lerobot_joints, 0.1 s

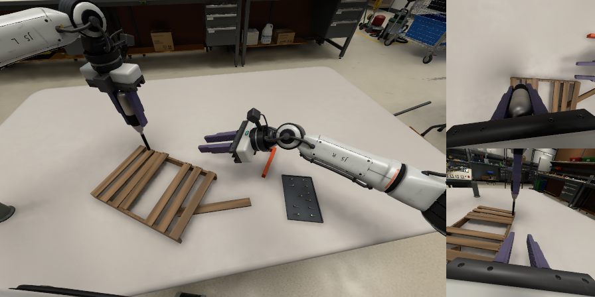R joints 61 26 -78 86 -80 28 -40, 535 106 91, 22 87 -44, 97 -25 0, 35. L joints 100 48 -95 79 -84 91 25, 544 316 161, 3 -2 -100, -11 -99 1, 36. Torso joints 302. Base. Head 6 48. Camera 149 8 509, 66 7 -74, 11 -99 0
{"right_j1.pos": 61.5, "right_j2.pos": 26.4, "right_j3.pos": -78.5, "right_j4.pos": 86.1, "right_j5.pos": -79.6, "right_j6.pos": 28.1, "right_j7.pos": -40.3, "right_grip.pos": 27, "left_j1.pos": 99.5, "left_j2.pos": 48.1, "left_j3.pos": -95.1, "left_j4.pos": 79.3, "left_j5.pos": -84.1, "left_j6.pos": 91.1, "left_j7.pos": 25.0, "left_grip.pos": 28, "t1.pos": 301.6, "forward.pos": 0.0, "left.pos": 0.0, "turn_left.pos": 0.0, "pan.pos": 6.4, "tilt.pos": 48.0}

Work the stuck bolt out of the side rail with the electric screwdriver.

{"right_j1.pos": 61.3, "right_j2.pos": 25.9, "right_j3.pos": -78.1, "right_j4.pos": 85.5, "right_j5.pos": -78.9, "right_j6.pos": 28.7, "right_j7.pos": -41.4, "right_grip.pos": 27, "left_j1.pos": 98.9, "left_j2.pos": 46.9, "left_j3.pos": -94.5, "left_j4.pos": 80.1, "left_j5.pos": -83.9, "left_j6.pos": 90.0, "left_j7.pos": 25.0, "left_grip.pos": 0, "t1.pos": 301.6, "forward.pos": 7.3, "left.pos": 0.5, "turn_left.pos": 2.0, "pan.pos": 6.4, "tilt.pos": 48.0}
